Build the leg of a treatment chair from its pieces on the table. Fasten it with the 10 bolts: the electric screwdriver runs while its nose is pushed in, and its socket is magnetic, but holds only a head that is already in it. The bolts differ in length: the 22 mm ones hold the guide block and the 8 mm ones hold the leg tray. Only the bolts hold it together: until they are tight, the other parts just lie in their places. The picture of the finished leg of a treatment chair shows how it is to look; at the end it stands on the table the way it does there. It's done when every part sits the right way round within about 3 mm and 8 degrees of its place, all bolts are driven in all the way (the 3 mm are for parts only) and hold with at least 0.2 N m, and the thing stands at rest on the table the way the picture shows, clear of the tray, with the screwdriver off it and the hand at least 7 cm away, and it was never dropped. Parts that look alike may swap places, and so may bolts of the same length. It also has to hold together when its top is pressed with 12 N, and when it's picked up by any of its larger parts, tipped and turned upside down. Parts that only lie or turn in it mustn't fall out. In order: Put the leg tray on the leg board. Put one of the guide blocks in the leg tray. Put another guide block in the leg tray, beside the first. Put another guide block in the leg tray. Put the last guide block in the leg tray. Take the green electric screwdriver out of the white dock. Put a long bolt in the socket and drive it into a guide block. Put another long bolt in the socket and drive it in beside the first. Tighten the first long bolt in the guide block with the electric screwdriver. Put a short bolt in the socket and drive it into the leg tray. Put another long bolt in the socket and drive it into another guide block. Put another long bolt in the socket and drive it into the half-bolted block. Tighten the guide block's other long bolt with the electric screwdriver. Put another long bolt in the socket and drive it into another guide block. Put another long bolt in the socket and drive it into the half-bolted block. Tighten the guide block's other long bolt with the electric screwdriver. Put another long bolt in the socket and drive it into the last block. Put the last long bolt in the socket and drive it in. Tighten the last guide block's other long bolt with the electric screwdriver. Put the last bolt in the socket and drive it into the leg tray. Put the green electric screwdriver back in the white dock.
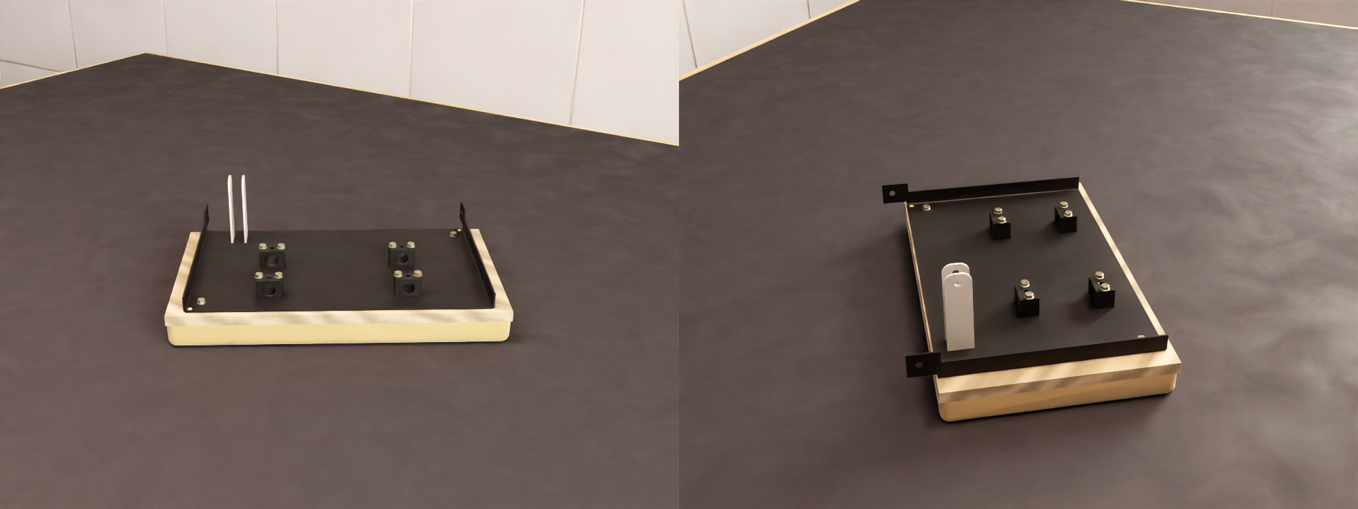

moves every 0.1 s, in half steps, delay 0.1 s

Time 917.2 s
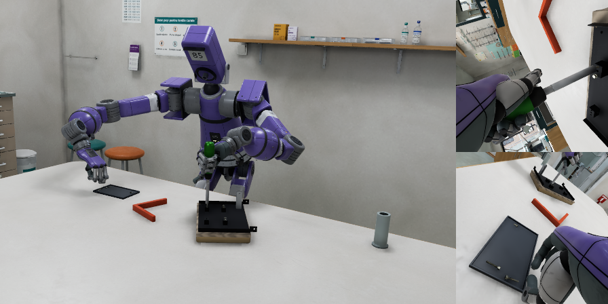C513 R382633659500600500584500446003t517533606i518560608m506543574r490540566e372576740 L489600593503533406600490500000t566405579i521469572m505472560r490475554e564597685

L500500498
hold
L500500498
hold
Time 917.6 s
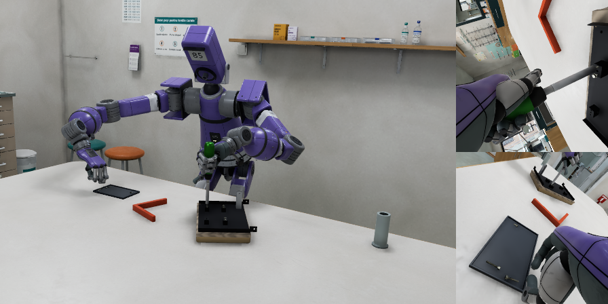C513 R382633659500600500584500446003t517533606i518560608m506543574r490540566e372576740 L489600592503533406600490500000t566405579i521469572m505472560r490475554e564597685

hold
hold
hold
hold
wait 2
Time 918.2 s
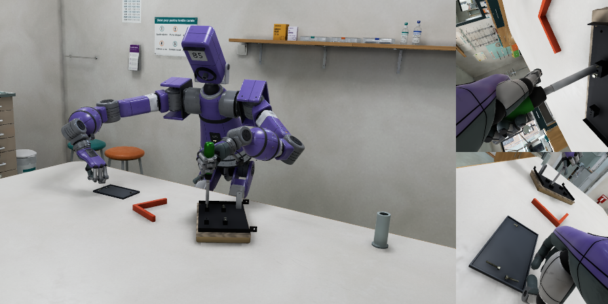C513 R382633659500600500584500446003t517533606i518560608m506543574r490540566e372576740 L489600592503533406600490500000t566405579i521469572m505472560r490475554e564597685

hold
hold
hold
hold
hold
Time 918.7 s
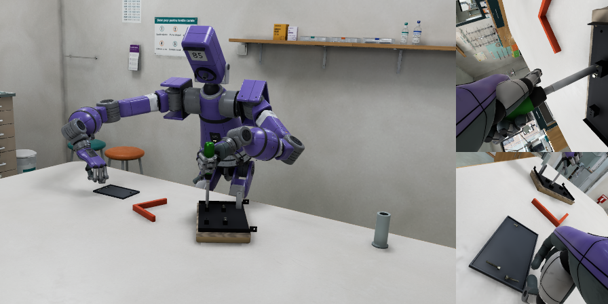C513 R382633659500600500584500446003t517533606i518560608m506543574r490540566e372576740 L489600592503533406600490500000t566405579i521469572m505472560r490475554e564597685

hold
hold
hold
hold
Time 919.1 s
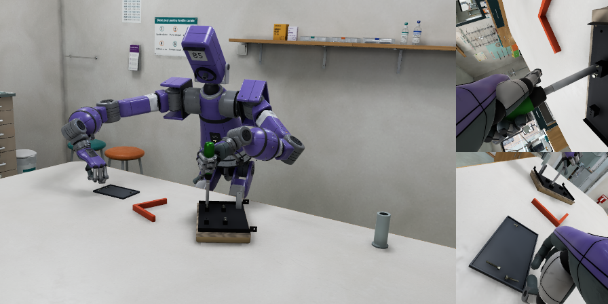C513 R382633659500600500584500446003t517533606i518560608m506543574r490540566e372576740 L489600592503533406600490500000t566405579i521469572m505472560r490475554e564597685

hold
hold
hold
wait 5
L500506500
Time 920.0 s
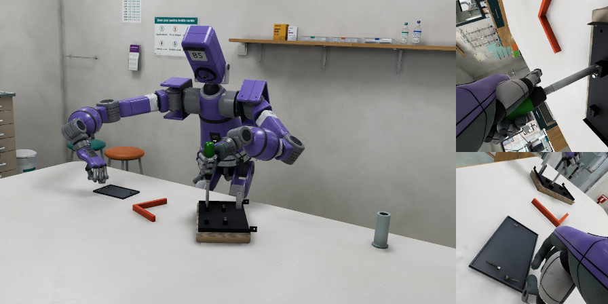C513 R382633659500600500584500446003t517533606i518560608m506543574r490540566e372576740 L489600592503533406600490500000t566405579i521469572m505472560r490475554e564597685

L500514500
L500524500
L500526500
hold
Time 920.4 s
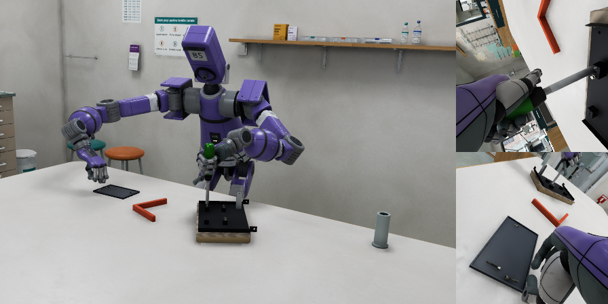C513 R382633659500600500584500446003t517533606i518560608m506543574r490540566e372576740 L489601592503533406600491500000t566405579i521469572m505472560r489475554e564598685

L500518500
hold
hold
R500500498 L500516500
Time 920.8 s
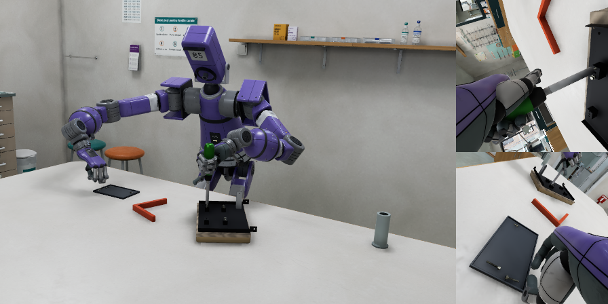C513 R382633659500600500584500446003t517533606i518560608m506543574r490540566e372576740 L489601592503534406600491500000t566405579i521469572m505472560r489475554e564597685

hold
hold
hold
L500516500
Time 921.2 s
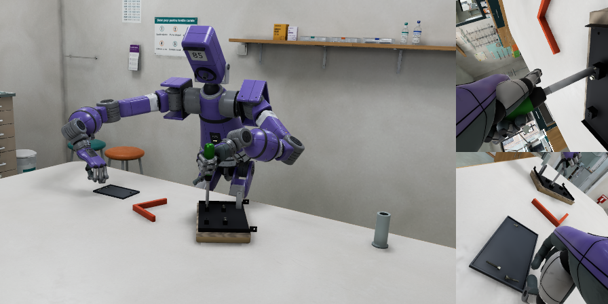C513 R382633659500600500584500446003t517533606i518560608m506543574r490540566e372576740 L489601592503534406600491500000t566405579i521469572m505472560r489475554e564598685

hold
hold
hold
hold
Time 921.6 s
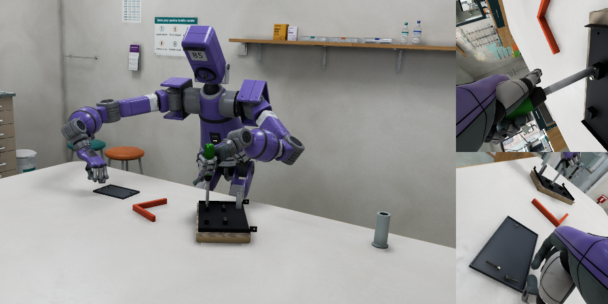C513 R382633659500600500584500446003t517533606i518560608m506543574r490540566e372576740 L489601592503534406600491500000t566405579i521469572m505472560r489475554e564598685

hold
hold
L500516500
hold
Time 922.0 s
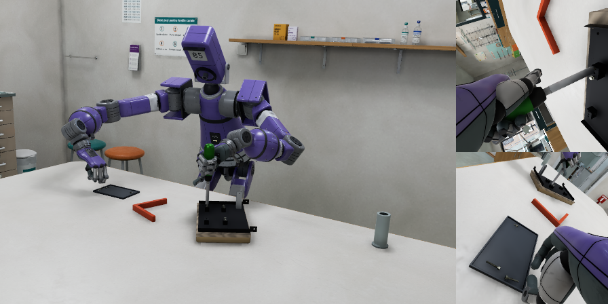C513 R382633659500600500584500446003t517533606i518560608m506543574r490540566e372576740 L489601592503534406600491500000t566405579i521469572m505472560r489475554e564598685

hold
hold
hold
L500516500
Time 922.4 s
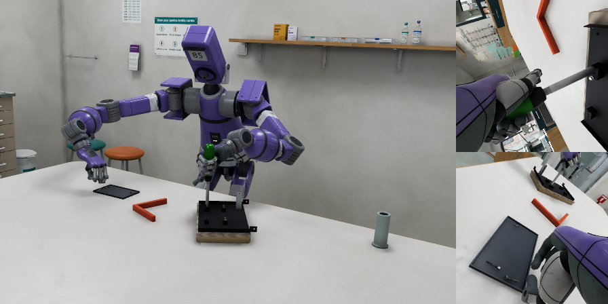C513 R382633659500600500584500446003t517533606i518560608m506543574r490540566e372576740 L489602592503534406600491500000t566405579i521469572m505472560r489475554e564598685

hold
hold
hold
L500516500
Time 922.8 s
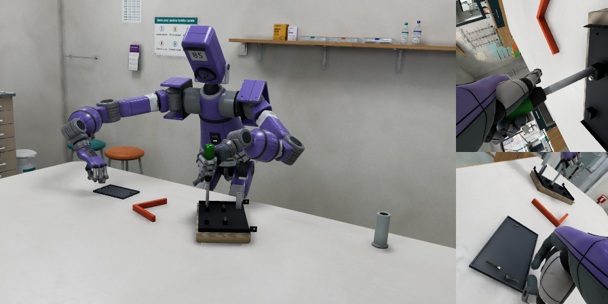C513 R382633659500600500584500446003t517533606i518560608m506543574r490540566e372576740 L489602592503534406600491500000t566405579i521469572m505472560r489475554e564598685

hold
hold
hold
L500516500
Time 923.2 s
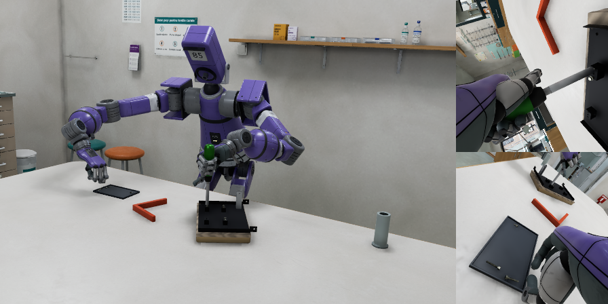C513 R382633659500600500584500446003t517533606i518560608m506543574r490540566e372576740 L489602592503534406600491500000t566405579i521469572m505472560r489475554e564598685

hold
hold
hold
L500516500
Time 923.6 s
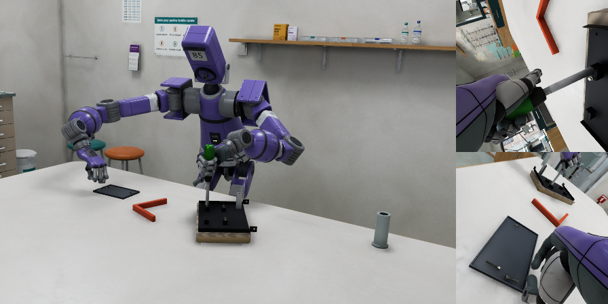C513 R382633659500600500584500446003t517533606i518560608m506543574r490540566e372576740 L489602592503534406600491500000t566405579i521469572m505472560r489475554e564598685

hold
hold
L500516498
hold
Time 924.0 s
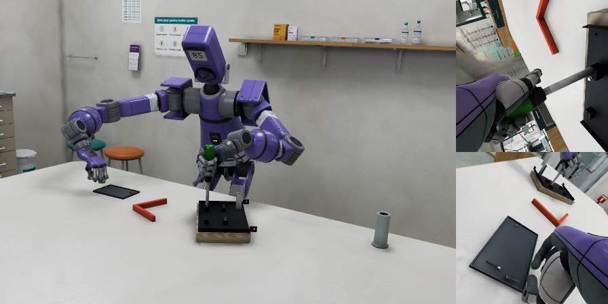C513 R382633659500600500584500446003t517533606i518560608m506543574r490540566e372576740 L489602592503534406600491500000t566405579i521469572m505472560r489475554e564598685

L500516500
hold
hold
L500516500
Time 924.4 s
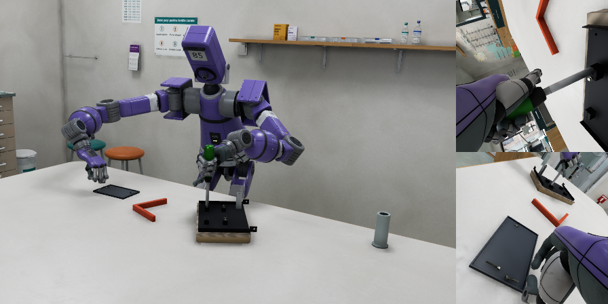C513 R382633659500600500584500446003t517533606i518560608m506543574r490540566e372576740 L489602592503534406600491500000t566405579i521469572m505472560r489475554e564598685

hold
hold
hold
L500516500
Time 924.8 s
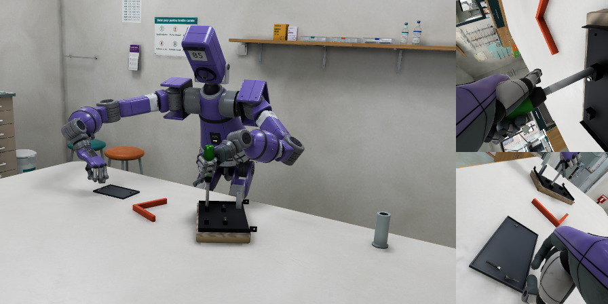C513 R382633659500600500584500446003t517533606i518560608m506543574r490540566e372576740 L489602592503534406600491500000t566405579i521469572m505472560r489475554e564598685

hold
hold
hold
L500516500
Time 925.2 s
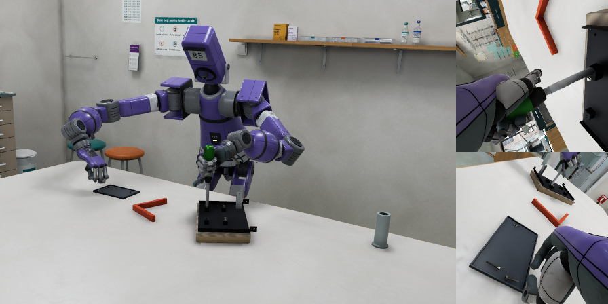C513 R382633659500600500584500446003t517533606i518560608m506543574r490540566e372576740 L489603592504534406600491500000t565404579i521470572m505473559r490475553e564598685

hold
hold
hold
hold
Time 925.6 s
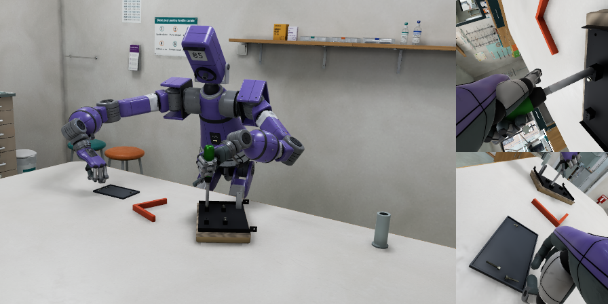C513 R382633659500600500584500446003t517533606i518560608m506543574r490540566e372576740 L489603593503534406600491500000t565405579i521469572m505472560r489475554e564598685

hold
hold
hold
hold
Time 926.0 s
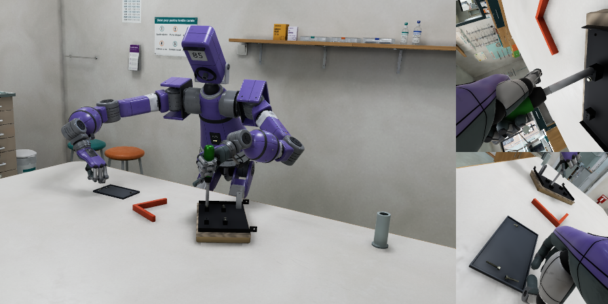C513 R382633659500600500584500446003t517533606i518560608m506543574r490540566e372576740 L489603593503534406600491500000t565405579i521469572m505472560r489475554e564598685

hold
hold
hold
hold
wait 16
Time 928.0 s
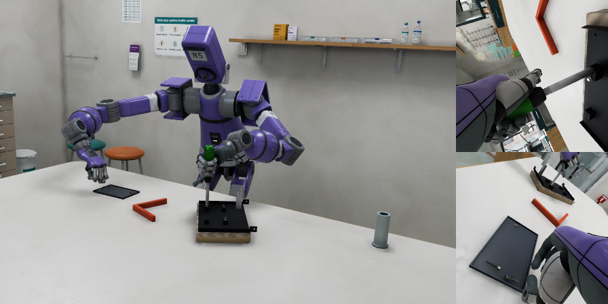C513 R382633659500600500584500446003t517533606i518560608m506543574r490540566e372576740 L489603593503534406600491500000t565405579i521469572m505472560r489475554e564598685

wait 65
L500518498
hold
hold
hold
hold
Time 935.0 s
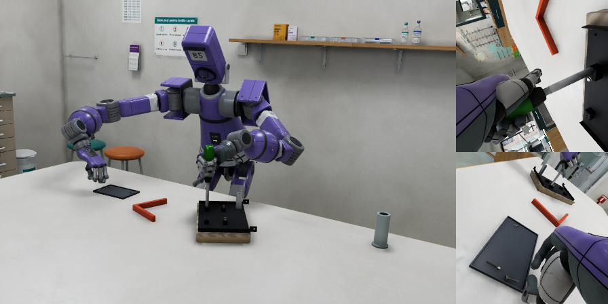C513 R382633659500600500584500446003t517533606i518560608m506543574r490540566e372576740 L489603592503534406600491500000t565405579i521469572m505472560r489475554e564598685

hold
hold
hold
hold
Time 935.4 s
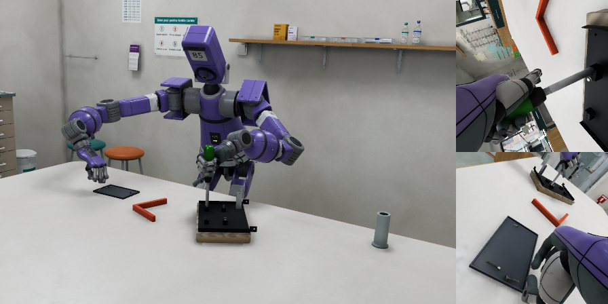C513 R382633659500600500584500446003t517533606i518560608m506543574r490540566e372576740 L489603592503534406600491500000t565405579i521469572m505472560r489475554e564598685

hold
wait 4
L500514500
L500508500
L500502498
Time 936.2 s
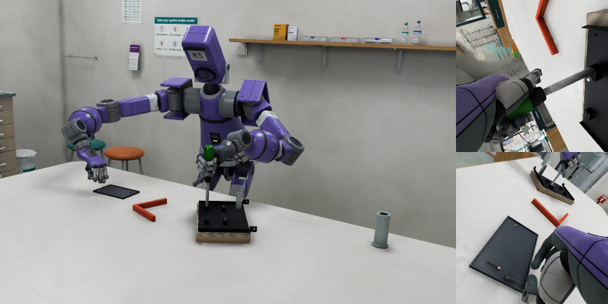C513 R382633659500600500584500446003t517533606i518560608m506543574r490540566e372576740 L489603592503534406600491500000t565405579i521469572m505472560r489475554e564598685

L500498500
hold
hold
L500508500
